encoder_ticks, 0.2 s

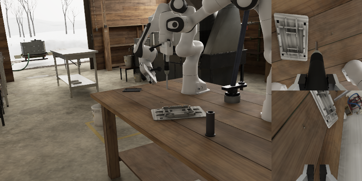R joints -76 1 46 159 66 60 -35, 388 -405 130, 26 77 -59, 66 30 69, 9. L joints 35 15 25 104 -9 61 44, 393 -170 310, 3 -1 -100, -34 -94 0, 32. Camera 1281 1202 523, -42 -87 -24, -89 45 -6
1183,2059,2571,3860,2794,2725,1653,9,2445,2218,2338,3235,1949,2741,2545,32

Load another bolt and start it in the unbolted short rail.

1179,2021,2549,3844,2706,2680,1508,10,2417,2128,2340,3371,1989,2689,2512,0
